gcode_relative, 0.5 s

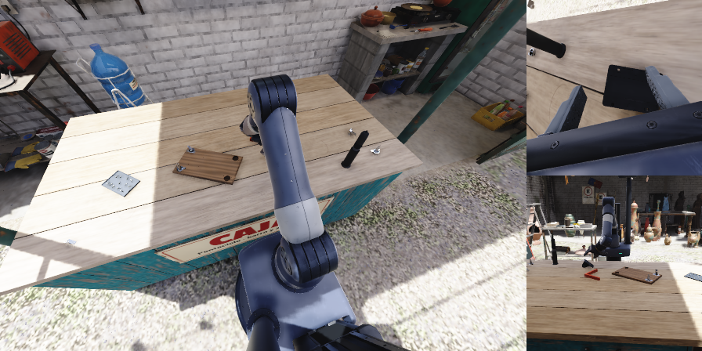R 467 -136 854, -47 -63 -62, -51 76 -39, 77. Base. Camera 10 131 1469, 54 -18 -82, -31 -95 0

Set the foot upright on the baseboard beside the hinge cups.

G91 G1 X-3.2 Y8.8 Z-4.5 A0.3 B9.0 C18.4 S76.7
